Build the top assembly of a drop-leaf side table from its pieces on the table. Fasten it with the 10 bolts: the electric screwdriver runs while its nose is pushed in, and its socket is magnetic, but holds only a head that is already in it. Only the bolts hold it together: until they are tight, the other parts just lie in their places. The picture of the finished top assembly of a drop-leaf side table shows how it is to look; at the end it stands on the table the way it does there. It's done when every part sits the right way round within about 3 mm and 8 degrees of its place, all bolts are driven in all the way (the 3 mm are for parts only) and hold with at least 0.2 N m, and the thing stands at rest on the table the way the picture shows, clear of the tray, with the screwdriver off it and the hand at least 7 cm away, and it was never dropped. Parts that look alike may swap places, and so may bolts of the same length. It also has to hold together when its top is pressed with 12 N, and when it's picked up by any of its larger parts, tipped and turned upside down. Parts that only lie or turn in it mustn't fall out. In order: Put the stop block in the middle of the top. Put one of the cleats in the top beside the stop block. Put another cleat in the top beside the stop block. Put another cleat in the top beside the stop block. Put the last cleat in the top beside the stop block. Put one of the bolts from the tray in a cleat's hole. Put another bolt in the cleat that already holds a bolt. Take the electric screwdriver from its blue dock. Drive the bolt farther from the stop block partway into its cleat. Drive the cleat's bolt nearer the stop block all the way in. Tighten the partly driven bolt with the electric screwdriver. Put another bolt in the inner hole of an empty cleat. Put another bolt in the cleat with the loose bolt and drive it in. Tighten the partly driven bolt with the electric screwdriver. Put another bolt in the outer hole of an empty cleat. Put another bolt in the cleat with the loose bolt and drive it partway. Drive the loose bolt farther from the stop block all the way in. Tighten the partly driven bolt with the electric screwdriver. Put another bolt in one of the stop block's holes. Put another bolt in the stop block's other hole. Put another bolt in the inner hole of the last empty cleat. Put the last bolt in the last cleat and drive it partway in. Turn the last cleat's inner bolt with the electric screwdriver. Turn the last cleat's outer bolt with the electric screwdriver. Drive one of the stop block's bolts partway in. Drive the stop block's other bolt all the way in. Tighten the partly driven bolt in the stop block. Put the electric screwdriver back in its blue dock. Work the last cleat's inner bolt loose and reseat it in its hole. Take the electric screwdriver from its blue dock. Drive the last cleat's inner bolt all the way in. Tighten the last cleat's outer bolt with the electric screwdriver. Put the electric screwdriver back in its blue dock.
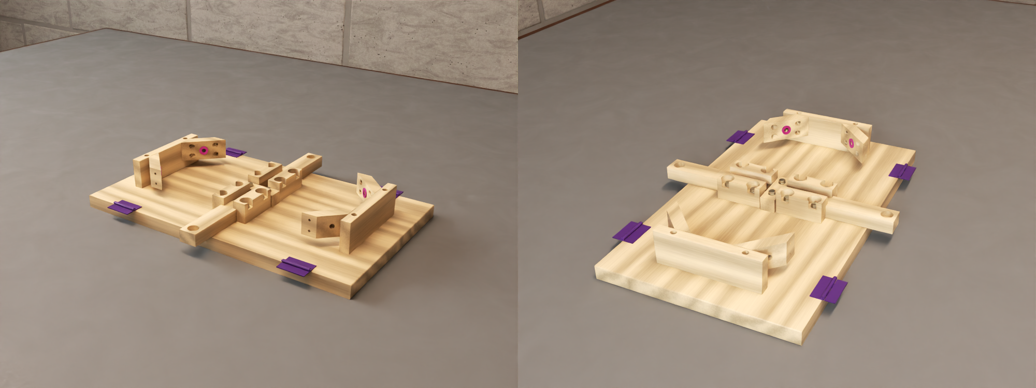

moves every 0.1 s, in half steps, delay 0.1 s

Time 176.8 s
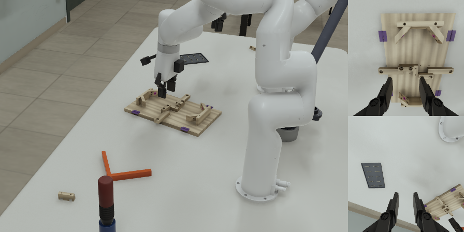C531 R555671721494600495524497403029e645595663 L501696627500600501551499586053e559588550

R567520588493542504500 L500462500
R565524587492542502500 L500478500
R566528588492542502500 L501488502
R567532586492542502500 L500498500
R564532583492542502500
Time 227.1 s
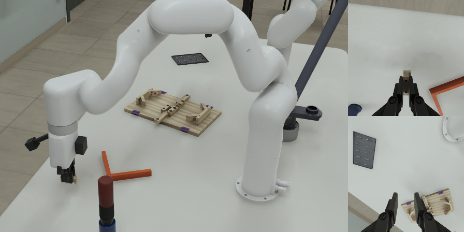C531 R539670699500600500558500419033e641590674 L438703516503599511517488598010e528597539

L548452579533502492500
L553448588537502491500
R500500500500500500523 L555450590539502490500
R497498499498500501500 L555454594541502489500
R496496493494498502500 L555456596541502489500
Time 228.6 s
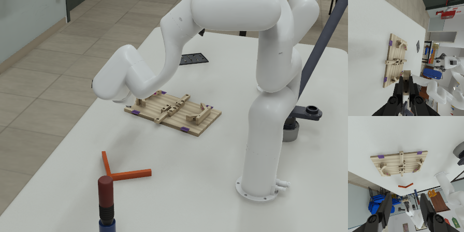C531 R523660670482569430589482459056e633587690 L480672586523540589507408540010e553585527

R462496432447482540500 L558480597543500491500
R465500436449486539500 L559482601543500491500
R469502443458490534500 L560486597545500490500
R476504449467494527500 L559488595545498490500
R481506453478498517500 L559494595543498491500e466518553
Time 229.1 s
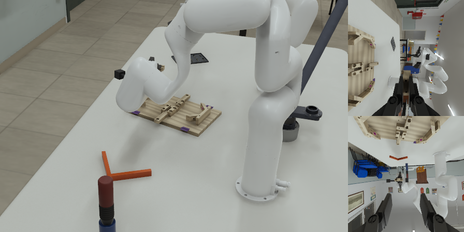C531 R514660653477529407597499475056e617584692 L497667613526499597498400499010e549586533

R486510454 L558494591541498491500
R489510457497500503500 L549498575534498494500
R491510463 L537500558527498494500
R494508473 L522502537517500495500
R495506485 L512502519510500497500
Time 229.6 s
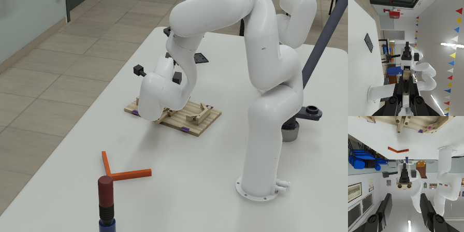C531 R511662645476526406597500476056e611583691 L507667628525475594493403476010e542591545

L502502506
R499500498
hold
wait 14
R499500496
R499502490
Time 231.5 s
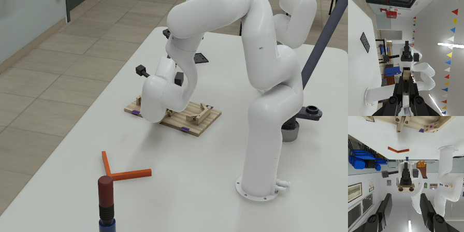C531 R511663644476526406597500475056e611583691 L507667629524474594493403475010e541592545

R499506484
R496508480
R495508477499502498500
R494506475
R495508477
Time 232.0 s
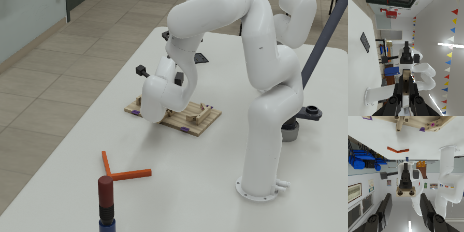C531 R510664639476526407597500475056e609583689 L507667629524474594493403475010e541592545

R495506485
R498502492
R499500496
hold
R500500500
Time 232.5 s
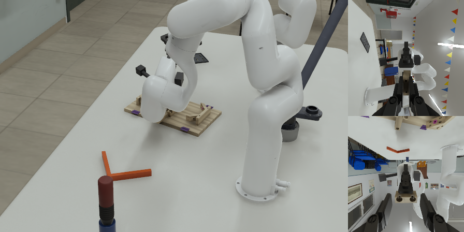C531 R509665636476526407597500475056e608583689 L507667629524474594493403475010e541592545

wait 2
R500500500500500500460
R500500500500500500460
R500500500500500500460
hold
R500500500500500500460
R500500500500500500490
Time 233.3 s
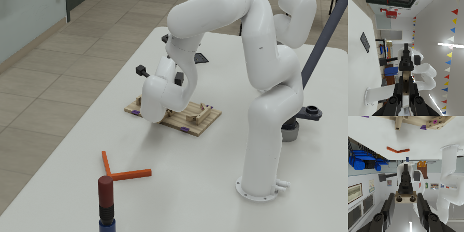C531 R509665636476526407597500475044e608583689 L507667629524474594493403475010e541592545

R500500500500500500490
R500500500500500500490
hold
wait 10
L500500500500500500514
L500500500500500500512
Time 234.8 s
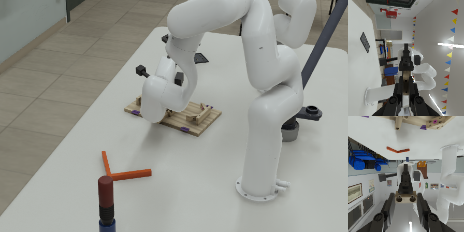C531 R509665636476526407597500475043e608583689 L507667629524474593493403475010e541592545

hold
hold
hold
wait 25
R500500500501500502500 L499500498
R500502500503500503500 L498502494
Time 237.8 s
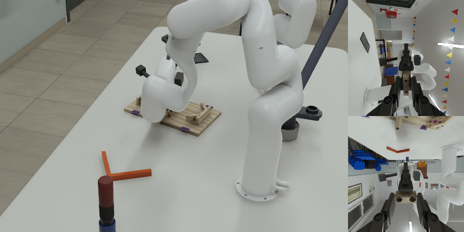C531 R509665636476526407597500475043e608583689 L507667629524474593493403475022e541592545

R500508500510498505500 L494506481
R500516500520494510500 L491510463
R498526501531490518500 L487514445498500501500
R499534504543486522500 L485514440
R501540504552480526500 L485512440492500502500
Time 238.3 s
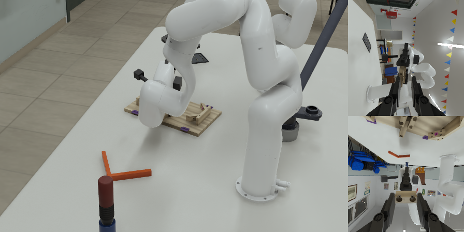C531 R509669636477539411597513481043e609583689 L505669620524475594493403476022e538592543

R499542504556478526500 L493502450483502505500
R499546504558472526500 L495494451469502508500
R499546504558468524500 L500488452455502510500
R499546504557466520500 L502488445445500513500
R501548504558462517500 L502488439440500517500
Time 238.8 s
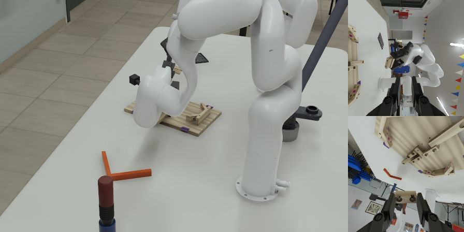C531 R509682638485577438590536522043e609583686 L503668605525505597500400505022e556584528

R500548506557460514500 L500492435436500516500
R500546506554458510500 L498492434436500516500
R500546506554456506500 L495494432435502518500
R500544506551454503500 L498498434434502517500
R499540504548456500500 L497496432432500517500
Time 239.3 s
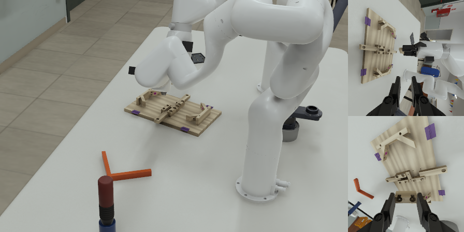C531 R509693639494597476570521569043e600584681 L503667588521558579514419557022e583585510

R500538506541462498500 L497498430434500517500
R499532504530472497500 L497502430434502517500
R499530504520482496500 L499506429433502515500
R501532502510490497500 L502508432435502514500
R501534502 L500510435437502513500
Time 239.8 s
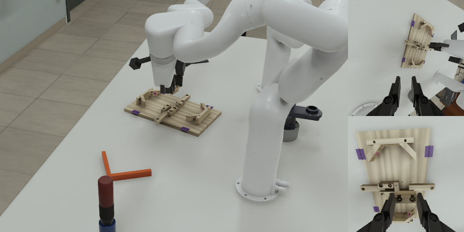C531 R509701640500600499553501585043e591586676 L502668571510591540522459589022e596589512

R503530501 L501512443445502513500
R500520500 L501510456457500509500
R500510500501500502500 L501508468468500506500
L503506482482500502500
L501502491490502501500
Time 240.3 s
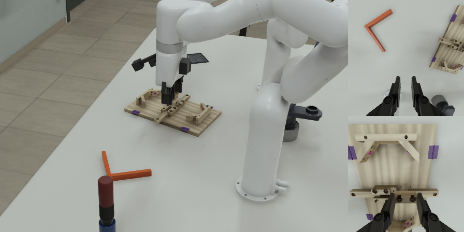C531 R509707640500600500552500586043e589587674 L502670559501600503524497597022e599590515

hold
hold
hold
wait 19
R500502500
R500506500
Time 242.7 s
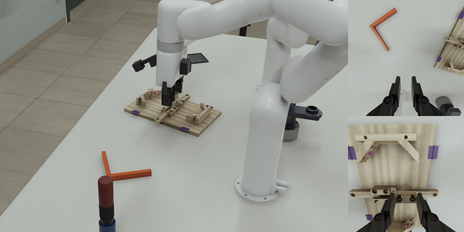C531 R509707640500600500552500586043e589587674 L502670558500600500525500597022e599590516

R501512502
R501514502
R498516501
R498516501
R500518500
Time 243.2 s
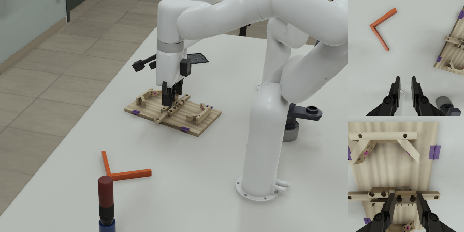C531 R509710641500600500552500586043e587587673 L502670558500600500525500597022e599590516

R500516500
R499512498501500502500
hold
R502504499
hold
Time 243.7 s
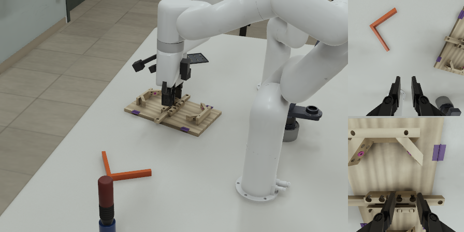C531 R509713640499600500552500586043e585588673 L502670558500600500525500597022e599590516

R502502499
R501502497
hold
hold
hold
hold
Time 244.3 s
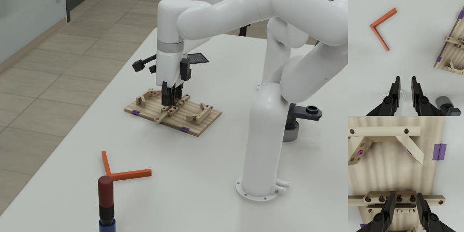C531 R509713640499600500552500586043e585588673 L502670558500600500525500597022e599590516

hold
hold
hold
hold
hold
hold
hold
hold
hold
hold
hold
hold
hold
hold
hold
hold
hold
R502502499
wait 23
R500502500500500500515
R500502500500500500504
hold
hold
hold
hold
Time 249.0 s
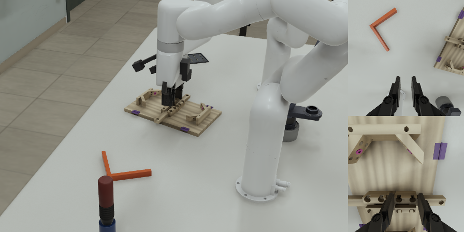C531 R509714640499600500552500586047e585588672 L502670558500600500525500597022e599590516

hold
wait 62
R500498500
R500492500 L501498496
R500484500 L498496486
R500470500 L492492469
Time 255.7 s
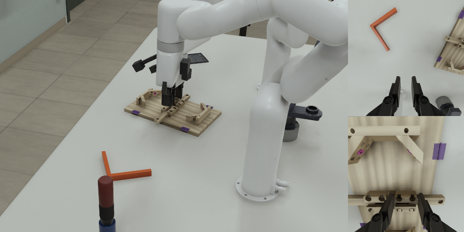C531 R509712640499600500552500586047e586588673 L502669557500600500525500597022e599590516

R501462504 L486490448
R502464514504502501500 L480486422
R506474534509506501500 L477490407
R509476556514512504500 L475498399
R508476579519518507464 L476506403
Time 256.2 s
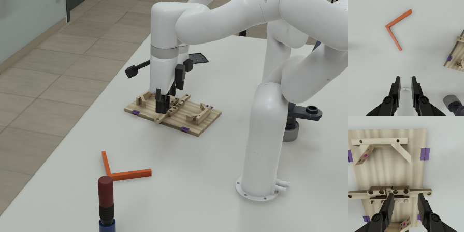C531 R510704647497600506555497583047e593585677 L497667537500600501525499597022e601591516

R510478593526520509500 L481512420
R511480608528522510500 L485514440
R510482612529524512500 L492512469
R512488620529524514500 L495506485
R514492613528522516500
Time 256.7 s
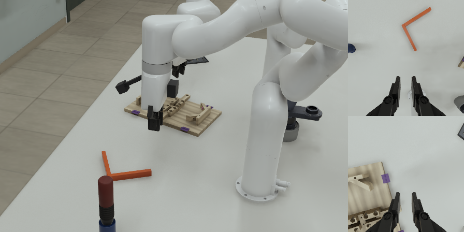C531 R514699677490594533573484567011e603583683 L493670524501600501525499597022e599589517

R516494617528524516500
R518498618529522518500
R515502615529520520500
R517506614529520520500
R516508612528520523500
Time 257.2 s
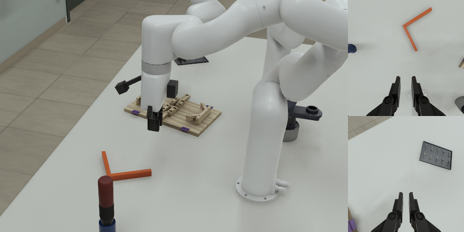C531 R517699704485582555586484549011e607583685 L493670524500600500525500597022e599589517

R517514614528520523500
R514520611526518523500
R516524610527516525500
R517526608524514524500
R514526590521512521500
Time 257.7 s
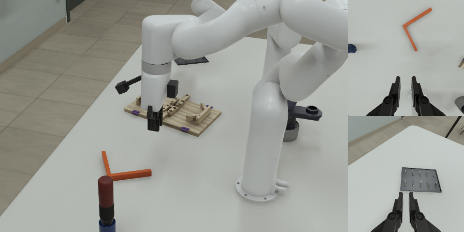C531 R522704735479562576595495530011e599584686 L493670524500600500525500597022e599589517

R508522573518510517500
R505524542512504511500
R503528524506502506500
R502532508e458512492
R501530502
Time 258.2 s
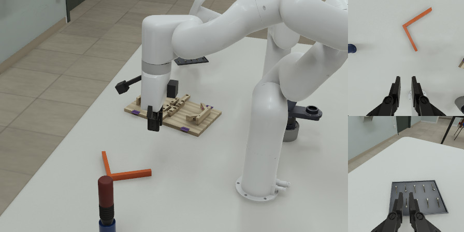C531 R524711744478555581596500526011e587587687 L493670524500600500525500597022e599589517

R499522498
R499512498
hold
hold
hold
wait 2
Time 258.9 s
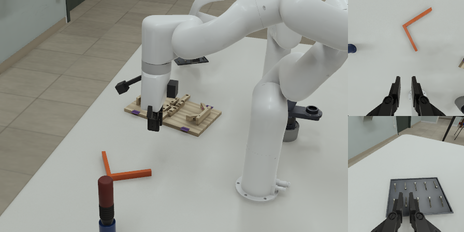C531 R524714744478555581596500527011e583588686 L493670524500600500525500597022e599589517

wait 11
R500502500
R500504500
R500510500
R500514500
R502518499
R500518500
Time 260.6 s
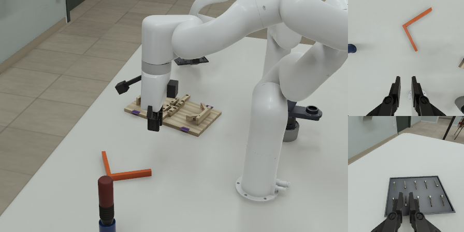C531 R524717744478555581596500527011e580589686 L493670524500600500525500597022e599589517

R500516500
R498510501
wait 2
R500502500500500500494
R500502500500500500494
R500502500500500500494
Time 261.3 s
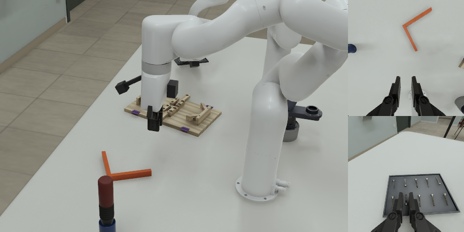C531 R524718744478554581596500527011e577590686 L493670524500600500525500597022e599589517

hold
R502498499500500500500
hold
R500502500
hold
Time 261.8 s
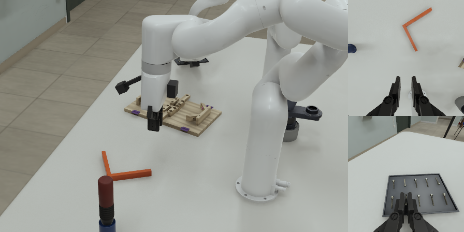C531 R524718744478554581596500526006e577590686 L493670524500600500525500597022e599589517

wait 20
R502500499
R502496499
R500486500
R498468501
R497456499
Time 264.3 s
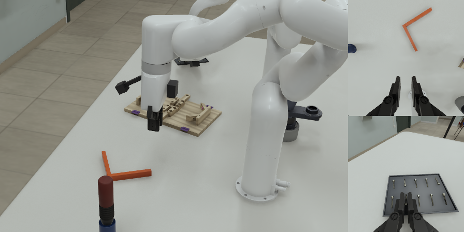C531 R524716744478554581596500527006e581589686 L493670524500600500525500597022e599589517

R498456494497500499500
R495460483494500494500
R491468465490498488500
R484472442486494483500
R482474422480494477500
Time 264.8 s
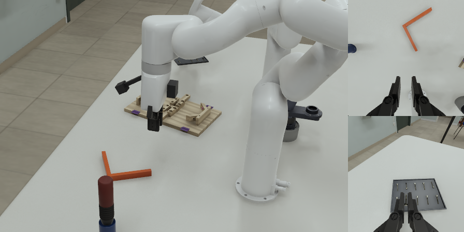C531 R522706738480559578596496528006e594585686 L493670524500600500525500597022e599589517

R478472409475492472500
R471470396470490470500
R475474393470490470500
R474478391468488470500
R474482391468488470500
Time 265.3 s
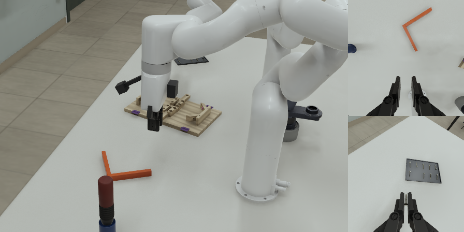C531 R516699711493581558589480540006e602583685 L493670524500600500525500597022e599589517

R471482388466488471500
R473486387466486471500
R473492387464486473500
R475498386464486473500
R475502388465486475500
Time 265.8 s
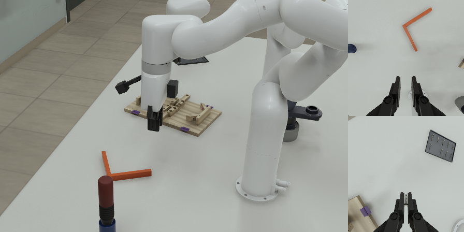C531 R509696685506594534579474556006e594585681 L493670524500600500525500597022e599589517

R472502385463484476500
R473506389464484478500
R473508389462484478500
R473512389462484478500
R472514391460486481500
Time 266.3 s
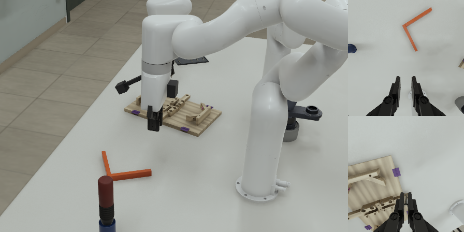C531 R502697654524597503563482576006e580590676 L493670524500600500525500597022e599589517

R474518391461486483500
R479518400464488484500
R481518414469488487500
R483520434474492489500e456534487
R489522457484496495500
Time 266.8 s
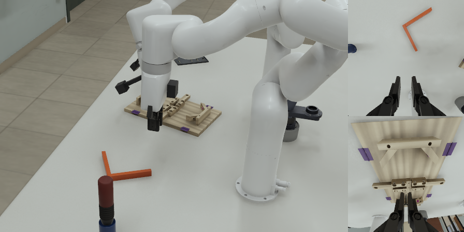C531 R496701630537590478552499585006e566599672 L493670524500600500525500597022e599589517

R494528475491498497500
R497530490
R500528500
R498518501
R500512500
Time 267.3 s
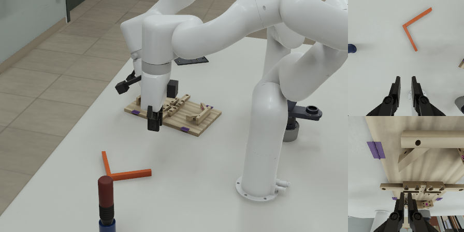C531 R495708626538589475552502586006e562602671 L493670524500600500525500597022e599589517

hold
hold
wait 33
R500502500
R502504499
R502508499
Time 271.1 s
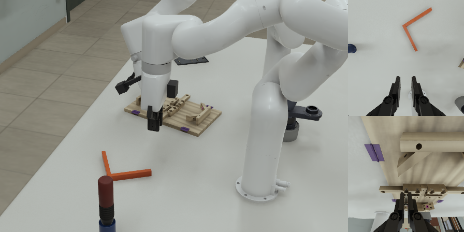C531 R495708626538589475552502586006e562602671 L493670524500600500525500597022e599589517

R502512499
R502514499
R502512499
R500510500
R500508500
